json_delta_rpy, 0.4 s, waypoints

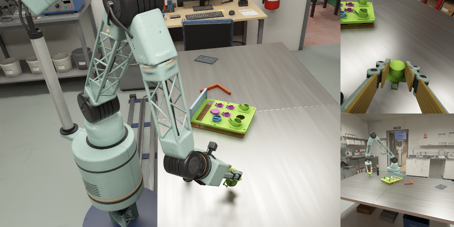R 90 -595 851, 71 -18 -68, -24 -97 0, 41. Base. Camera -683 -901 1708, 66 49 -57, 54 -84 -9

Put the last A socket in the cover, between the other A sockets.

{"arm": {"position": {"x": 27.6, "y": -15.5, "z": 32.0}, "rotation": {"roll": -1.4, "pitch": 10.5, "yaw": 4.6}, "grip": 0.18}}
